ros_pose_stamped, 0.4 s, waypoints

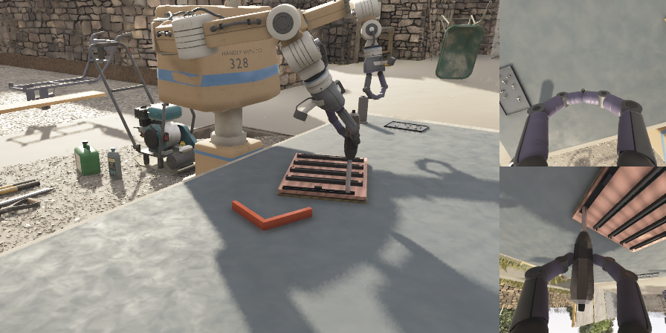R 574 -229 920, 32 46 -83, -83 56 -1, 22, tips 0 -19 145, 0 20 145. L 400 331 902, 20 -5 -98, -26 -97 0, 0, tips 0 7 130, 0 -6 130. Base. Camera 1011 -1168 1196, -58 74 -33, 79 62 0
right_pose: {position: {x: 0.5738, y: -0.2287, z: 0.9195}, orientation: {x: -0.448, y: 0.845, z: 0.134, w: 0.261}}
right_gripper: {position: 0.0220}
right_thumb: {thumb_x: 0.0000, thumb_y: -0.0189, thumb_z: 0.1453}
right_index: {index_x: 0.0000, index_y: 0.0197, index_z: 0.1449}
left_pose: {position: {x: 0.3997, y: 0.3309, z: 0.9018}, orientation: {x: 0.986, y: -0.129, z: 0.104, w: 0.014}}
left_gripper: {position: 0.0000}
left_thumb: {thumb_x: 0.0000, thumb_y: 0.0072, thumb_z: 0.1297}
left_index: {index_x: 0.0000, index_y: -0.0057, index_z: 0.1304}
base: {forward: 0.0000, left: 0.0000, turn_left: 0.000}

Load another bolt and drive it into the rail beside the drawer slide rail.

right_pose: {position: {x: 0.5726, y: -0.2284, z: 0.9187}, orientation: {x: -0.435, y: 0.853, z: 0.129, w: 0.258}}
right_gripper: {position: 0.0071}
right_thumb: {thumb_x: 0.0000, thumb_y: 0.0127, thumb_z: 0.1293}
right_index: {index_x: 0.0000, index_y: -0.0247, index_z: 0.1174}
left_pose: {position: {x: 0.3997, y: 0.3310, z: 0.9021}, orientation: {x: 0.986, y: -0.129, z: 0.105, w: 0.014}}
left_gripper: {position: 0.0005}
left_thumb: {thumb_x: 0.0000, thumb_y: 0.0055, thumb_z: 0.1285}
left_index: {index_x: 0.0000, index_y: -0.0003, index_z: 0.1263}
base: {forward: 0.0000, left: -0.0001, turn_left: 0.000}
